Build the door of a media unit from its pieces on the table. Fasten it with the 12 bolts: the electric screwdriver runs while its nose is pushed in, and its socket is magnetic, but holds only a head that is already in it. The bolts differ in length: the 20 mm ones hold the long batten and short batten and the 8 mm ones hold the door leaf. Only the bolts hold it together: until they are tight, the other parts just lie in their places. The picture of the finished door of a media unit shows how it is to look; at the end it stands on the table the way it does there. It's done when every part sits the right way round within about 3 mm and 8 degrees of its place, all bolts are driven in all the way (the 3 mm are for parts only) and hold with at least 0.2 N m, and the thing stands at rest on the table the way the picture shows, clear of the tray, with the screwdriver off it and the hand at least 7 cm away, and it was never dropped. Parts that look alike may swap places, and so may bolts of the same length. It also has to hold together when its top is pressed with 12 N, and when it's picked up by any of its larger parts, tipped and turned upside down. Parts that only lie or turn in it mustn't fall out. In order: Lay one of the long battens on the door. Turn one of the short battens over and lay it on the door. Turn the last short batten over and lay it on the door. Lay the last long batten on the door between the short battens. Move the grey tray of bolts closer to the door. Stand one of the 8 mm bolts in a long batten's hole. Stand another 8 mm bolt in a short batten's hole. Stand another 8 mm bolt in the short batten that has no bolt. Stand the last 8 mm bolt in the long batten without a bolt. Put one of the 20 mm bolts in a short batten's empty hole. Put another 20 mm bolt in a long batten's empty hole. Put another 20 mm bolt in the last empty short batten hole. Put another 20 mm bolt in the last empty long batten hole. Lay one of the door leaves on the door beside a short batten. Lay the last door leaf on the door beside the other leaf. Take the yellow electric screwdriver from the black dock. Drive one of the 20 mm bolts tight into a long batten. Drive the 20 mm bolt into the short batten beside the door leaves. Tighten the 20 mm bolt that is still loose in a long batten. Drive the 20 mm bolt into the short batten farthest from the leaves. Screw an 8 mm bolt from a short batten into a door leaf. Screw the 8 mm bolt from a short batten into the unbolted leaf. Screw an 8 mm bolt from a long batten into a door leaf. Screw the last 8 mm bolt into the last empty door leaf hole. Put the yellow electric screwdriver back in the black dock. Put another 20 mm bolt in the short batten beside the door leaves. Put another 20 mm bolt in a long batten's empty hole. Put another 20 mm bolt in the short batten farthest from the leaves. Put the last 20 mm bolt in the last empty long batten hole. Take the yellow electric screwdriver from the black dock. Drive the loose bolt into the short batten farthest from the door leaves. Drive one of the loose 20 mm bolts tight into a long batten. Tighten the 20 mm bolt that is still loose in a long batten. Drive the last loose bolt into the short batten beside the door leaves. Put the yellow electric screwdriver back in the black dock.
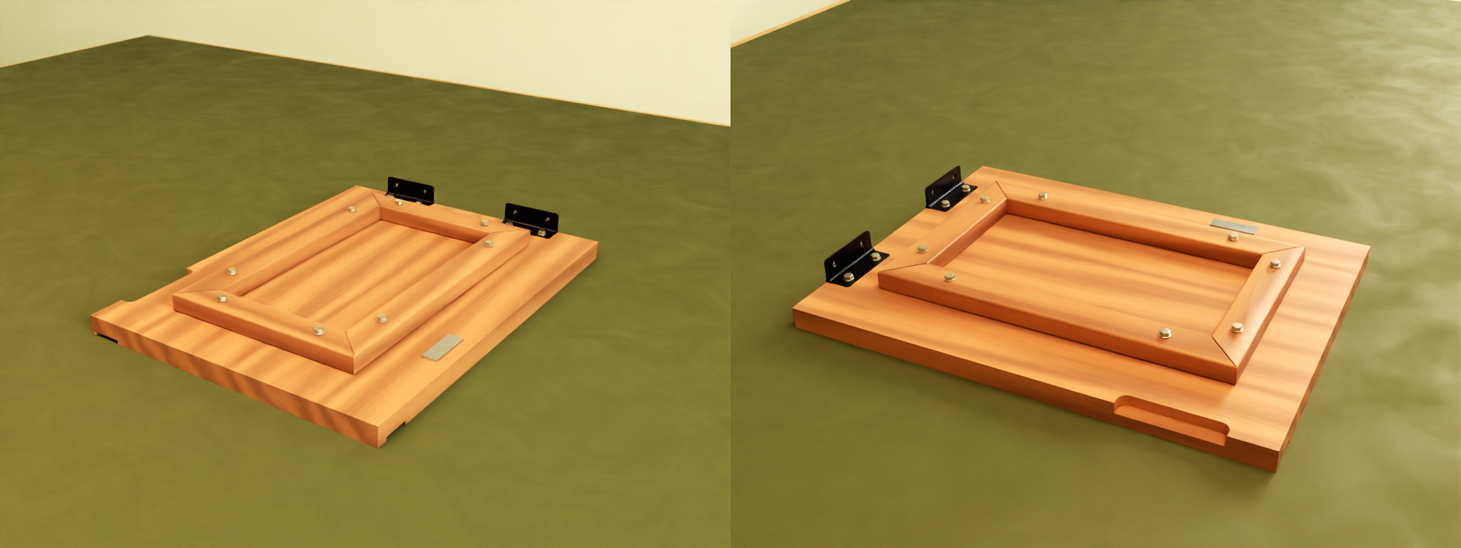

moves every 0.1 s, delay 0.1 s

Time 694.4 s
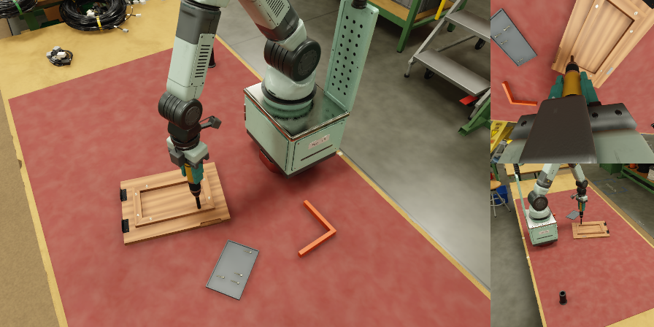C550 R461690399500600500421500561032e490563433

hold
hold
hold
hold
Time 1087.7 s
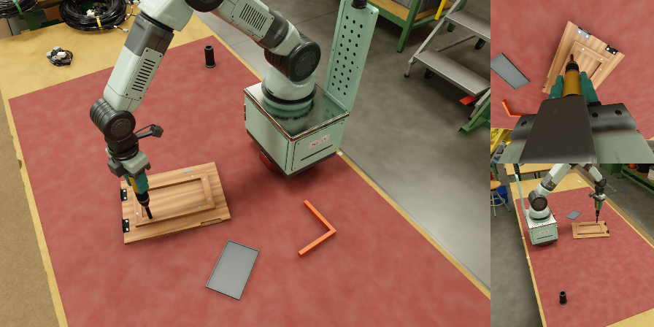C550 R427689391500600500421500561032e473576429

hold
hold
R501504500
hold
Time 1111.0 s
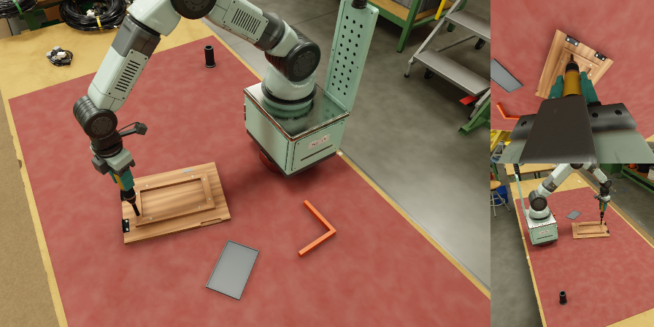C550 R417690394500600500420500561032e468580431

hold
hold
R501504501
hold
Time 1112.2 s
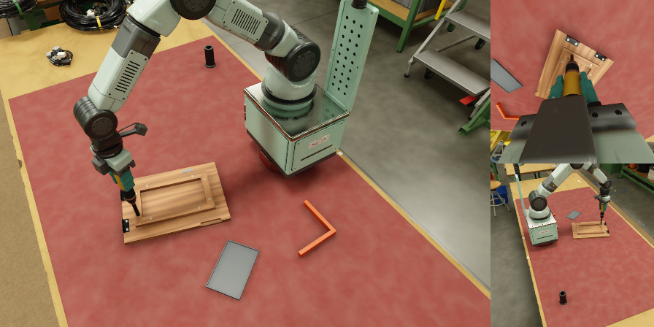C550 R417690394500600501420500560032e468580431

R501504501
hold
hold
R500504500500501500500
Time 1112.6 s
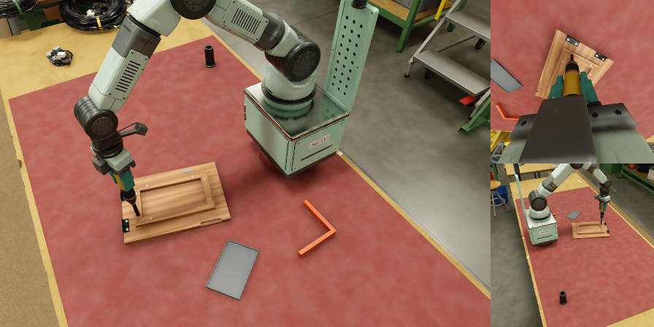C550 R417690394500600500420500560032e468580431

hold
hold
hold
hold
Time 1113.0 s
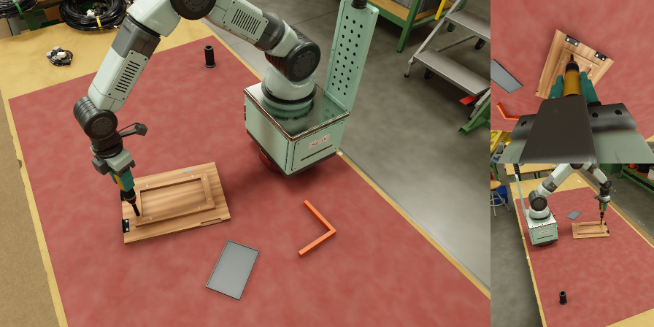C550 R417690394500600500421500561032e468580431

hold
hold
hold
hold
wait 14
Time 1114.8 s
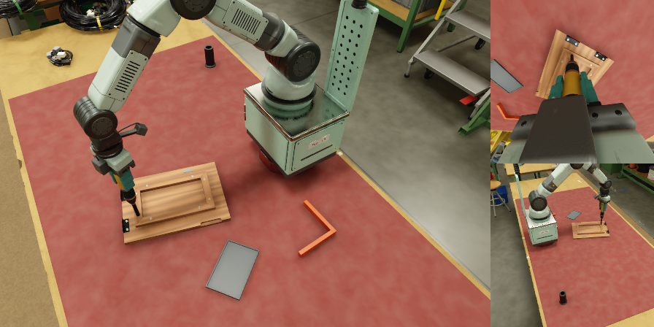C550 R417690394500600500421500561032e468580431

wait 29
R501501501500498500500
R501495501500495500500
R502489501
R502484500500500500500
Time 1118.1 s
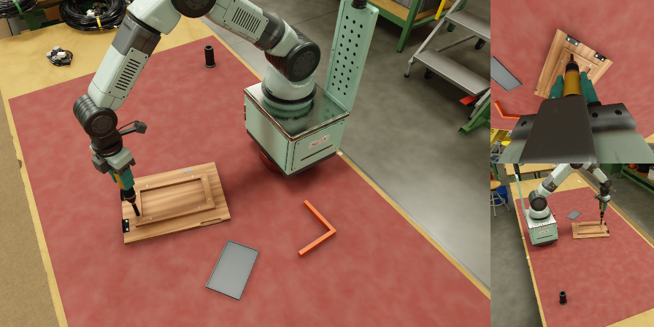C550 R417689394500600500418500558032e468579432

R502481505500504500500
R502487514500506500500
R505490529500508500500
R508490541500510500500
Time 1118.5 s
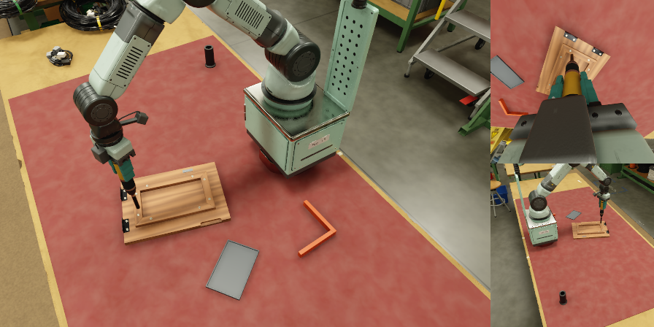C550 R418683400500600500423500564032e472574435

R509488548500511500500
R509488551501512500500
R509488553501512500500
R511487554500512500500
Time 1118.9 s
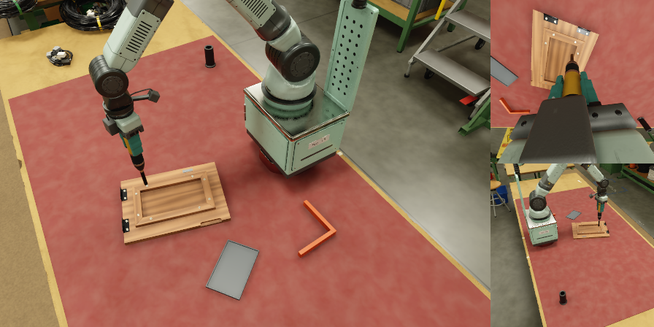C550 R422678421500600500435499576032e478565446

R511488552500512499500
R510490553500513499500
R510492552500513500500
R511492550500512500500
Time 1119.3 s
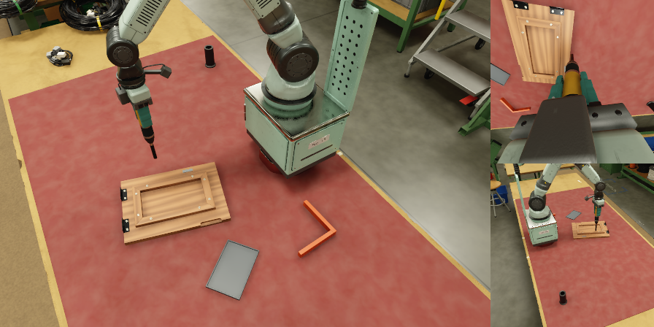C550 R426675440500600500448500585032e483561453

R510491550501512500500
R509490551501512500500
R509490551500512500500
R510489553500512500500
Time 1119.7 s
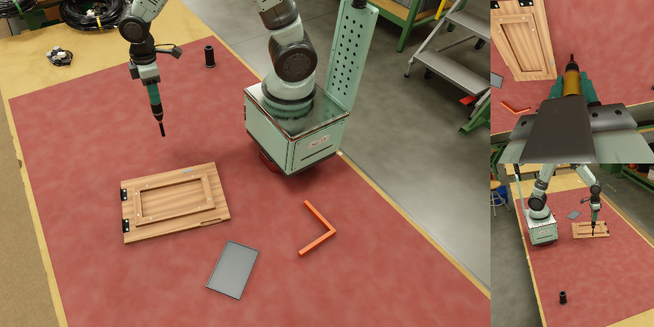C550 R430671465500600500466500594032e490556463

R511491552500512500500
R511493552500512500500
R510494551500512499500
R510494552501512499500
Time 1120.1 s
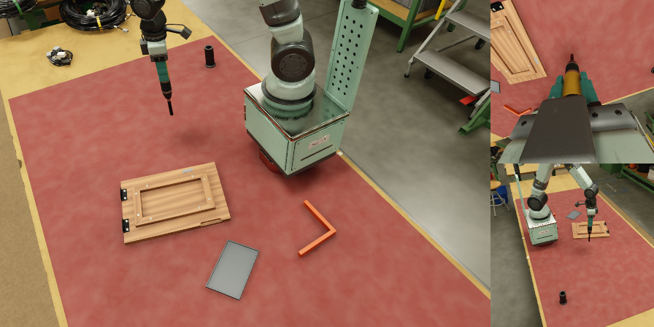C550 R435668486500600500483500598032e493555470

R510494552501512500500
R512496553500512500500
R512497553500512500500
R511497550500512500500
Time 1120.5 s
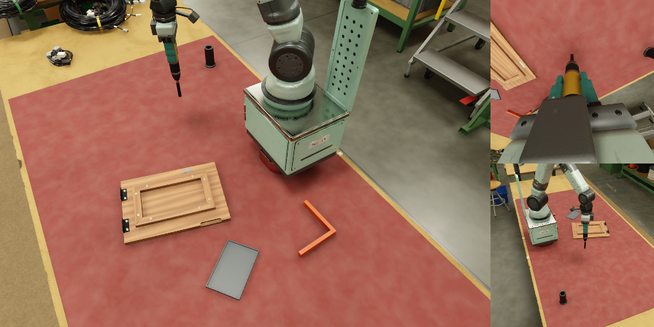C550 R439667506501600500498500600032e493555475

R511497550501512500500
R510498550501512500500
R510498552500512500500
R511499554500512500500
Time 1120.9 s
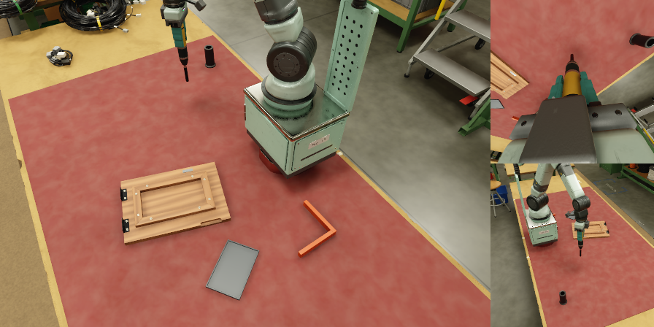C550 R444666530501600500518500598032e490558484

R511500552500512500500
R512500552501513500500
R511501551501513500500
R511501550500512500500
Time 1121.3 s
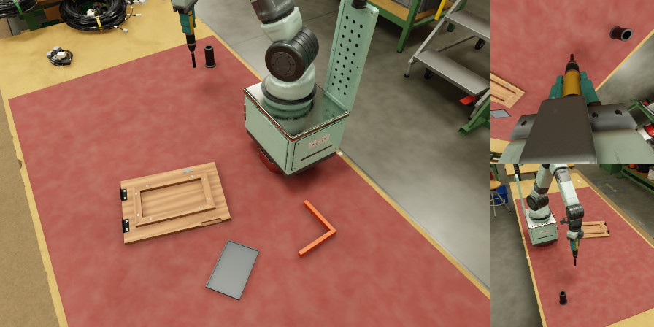C550 R449666552501600500536500593032e486563495

R509501549500512500500
R509500551501512500500
R509499551501512500500
R510499552501512500500
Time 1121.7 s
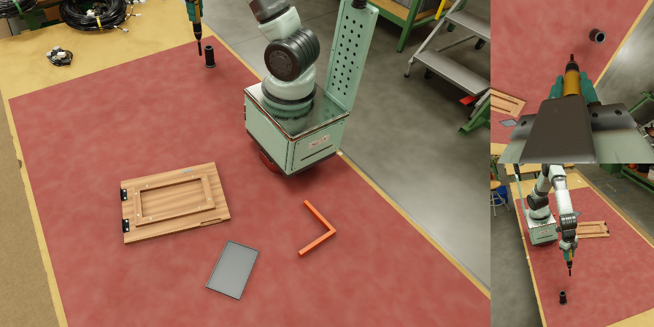C550 R452666570501600500549500587032e483569504

R510500552500512500500
R510501548500511500500
R508506539500509501500
R503515521501505501500
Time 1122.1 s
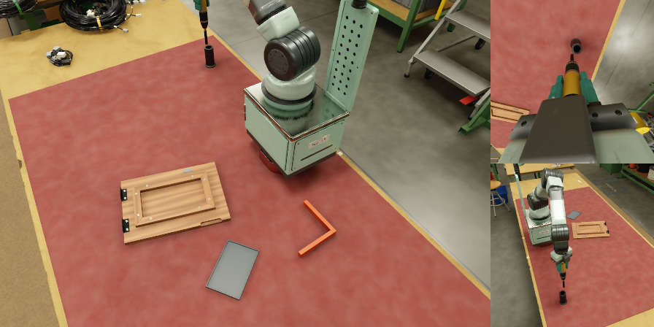C550 R456667592500600499564500577032e482582520

R501523509
R500526502
R500525500
R499521500
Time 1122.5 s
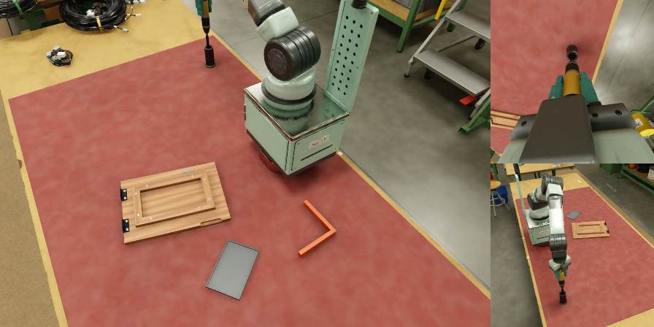C550 R457678595500600500565499576032e480587523

R500519500
R500519500
R501520499
R501517500
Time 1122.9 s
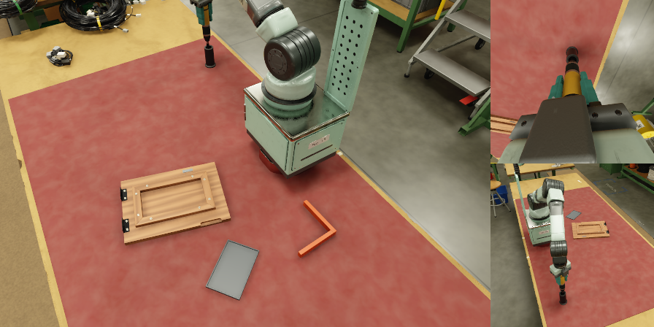C550 R457687595500600500565499576032e479591525

R501512501
hold
hold
hold
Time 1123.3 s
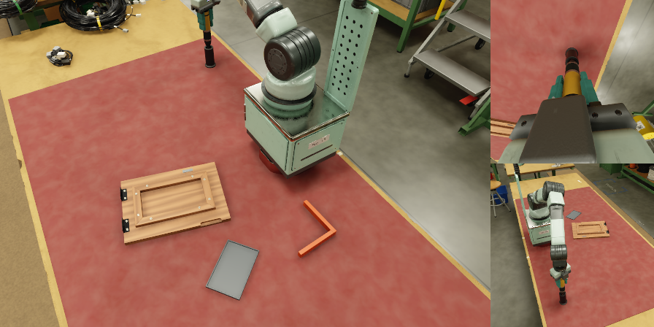C550 R457690595500600500565499576032e479592526

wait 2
R500499499
R500501498
R501502497
R501503498
R500502500
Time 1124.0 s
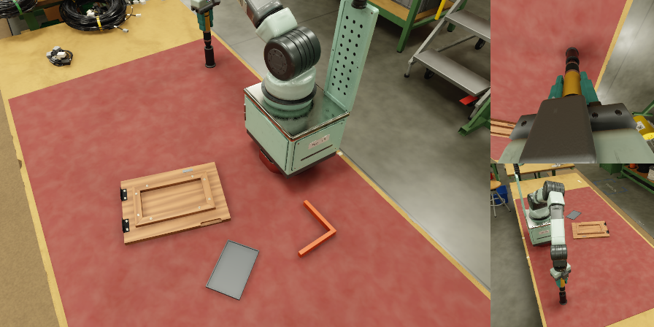C550 R457691594500600500565499576032e478592526

R500503500
R500503500
R500503500
R500502500
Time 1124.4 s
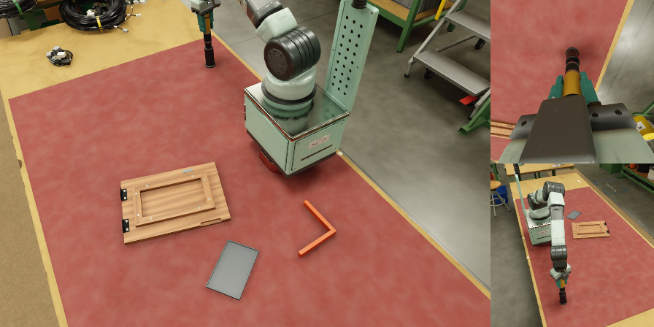C550 R457693594500600500565499576032e478593527

R500502500
R500502500
R500503500
R500503500
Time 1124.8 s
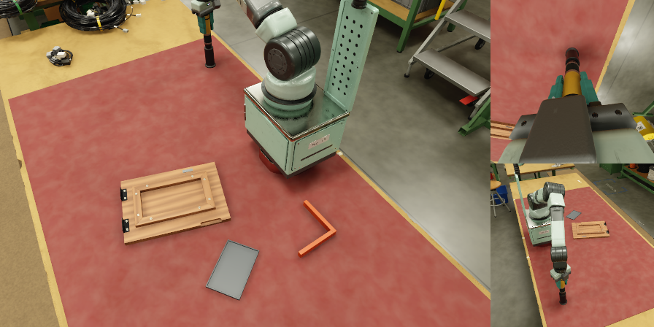C550 R457694594500600501565499576032e478594527

R500503499
R500503499
hold
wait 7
Re506500505
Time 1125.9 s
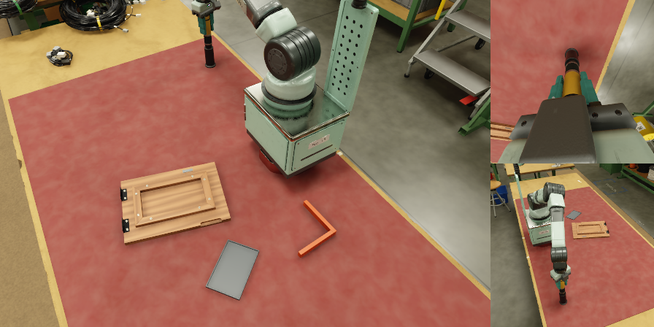C550 R457695594501600501565499576032e478594527

hold
hold
hold
R499503499499500500524
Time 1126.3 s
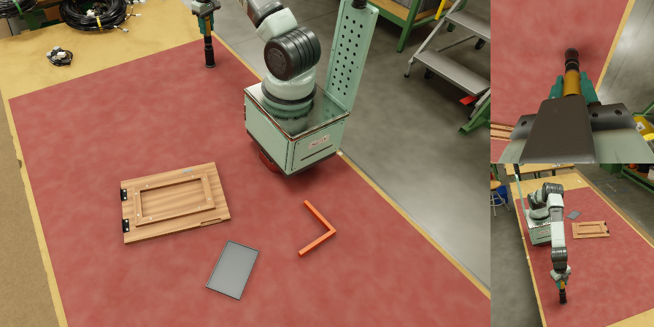C550 R457695594501600501565499576032e479593528

hold
hold
R501501500
R501500500
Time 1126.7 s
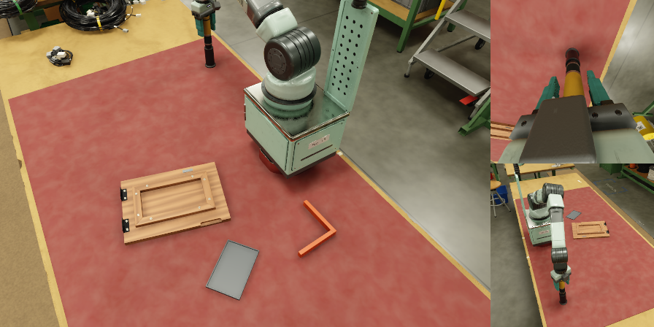C550 R457695594501600500565499576056e479594528

R501491500
R500479500
R499467500
R498460500
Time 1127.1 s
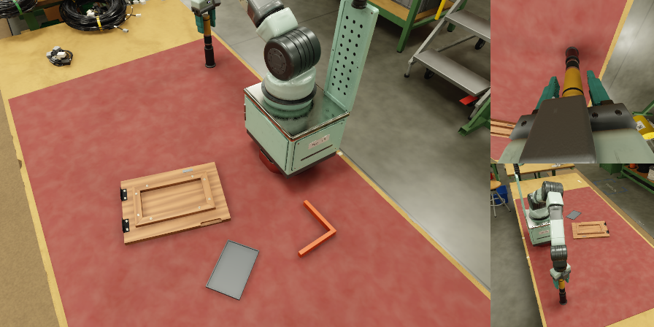C550 R457688594501600500565499576056e480590526

R498460500
R499462500
R500469500
R500475501
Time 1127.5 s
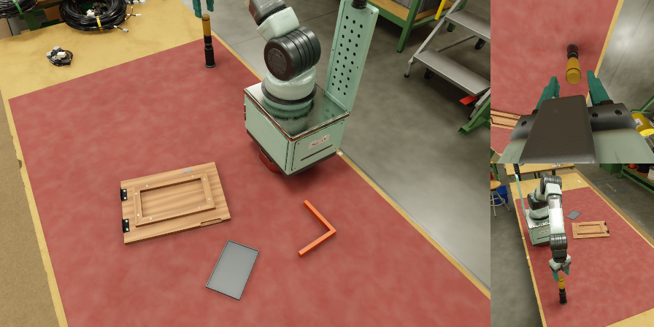C550 R457673594501600500565499576056e482585523

R500486501
R500494501
hold
R500500500
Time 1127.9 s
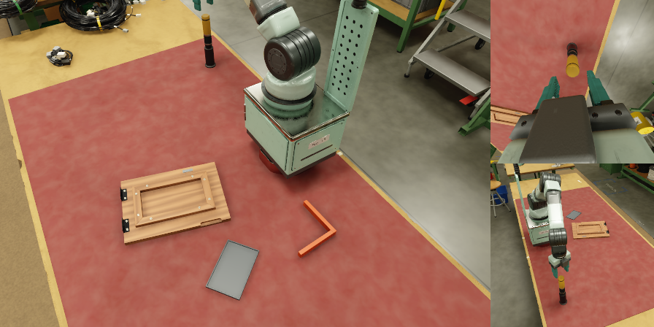C550 R457668594501600500565499576056e483583522

hold
hold
hold
hold
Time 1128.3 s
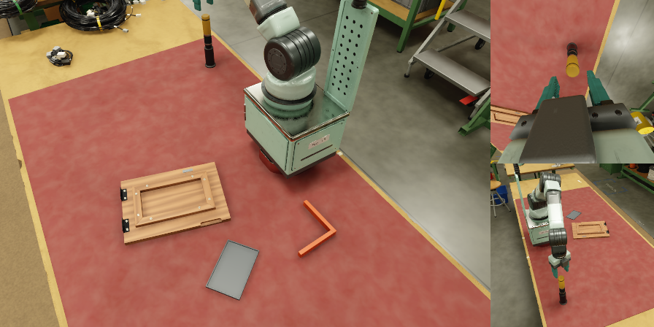C550 R457668594501600500565499576056e483583522

hold
hold
hold
hold
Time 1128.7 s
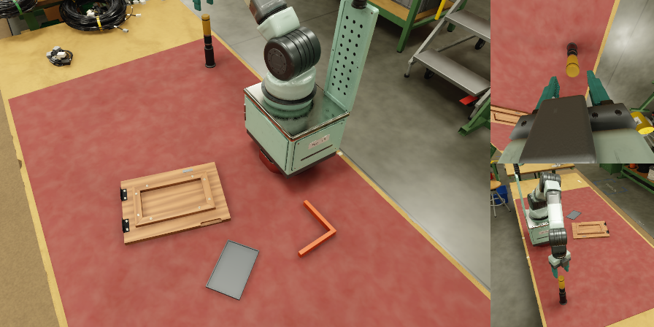C550 R457668594501600500565499576056e483583522

done
